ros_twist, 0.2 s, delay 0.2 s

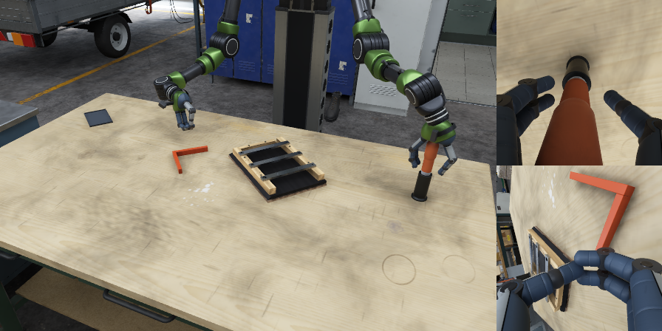R 611 -190 91, 46 64 -62, -20 -60 -77, 0, tips 0 -4 129, 12 4 130, -12 3 130. L 597 624 119, -1 -1 -100, 29 96 -1, 57, tips 0 38 145, 12 -36 147, -12 -36 147. Base. Camera 1753 547 764, -77 -34 -53, -40 91 0

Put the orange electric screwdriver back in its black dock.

right_twist: {linear: {x: 0.000, y: 0.000, z: 0.000}, angular: {x: 0.00, y: 0.00, z: 0.00}}
right_gripper: {position: 0.000}
right_thumb: {thumb_x: 0.000, thumb_y: 0.000, thumb_z: 0.000}
right_index: {index_x: 0.000, index_y: 0.000, index_z: 0.000}
right_middle: {middle_x: 0.000, middle_y: 0.000, middle_z: 0.000}
left_twist: {linear: {x: 0.000, y: 0.003, z: 0.146}, angular: {x: 0.00, y: 0.00, z: 0.00}}
left_gripper: {position: 0.065}
left_thumb: {thumb_x: 0.000, thumb_y: 0.000, thumb_z: 0.000}
left_index: {index_x: 0.000, index_y: 0.000, index_z: 0.000}
left_middle: {middle_x: 0.000, middle_y: 0.000, middle_z: 0.000}
cmd_vel: {linear: {x: 0.000, y: 0.000}, angular: {z: 0.00}}
